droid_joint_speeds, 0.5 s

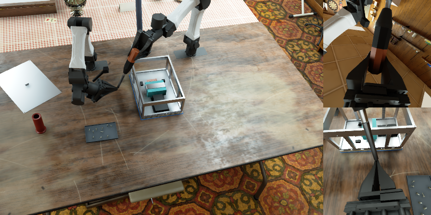R joints -15 16 113 67 38 60, 349 -215 875, 4 81 -59, 99 5 13, 2. L joints 61 -2 119 -33 102 9, 325 -128 1047, 64 -76 9, 76 62 -17, 34. Camera 1401 -410 2071, -58 25 -78, 29 95 9

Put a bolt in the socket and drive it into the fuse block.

[0.00, 0.00, 0.02, -0.02, -0.01, -0.01, 0.77, 0.00, 0.00, 0.00, 0.00, 0.00, 0.00, 0.68]
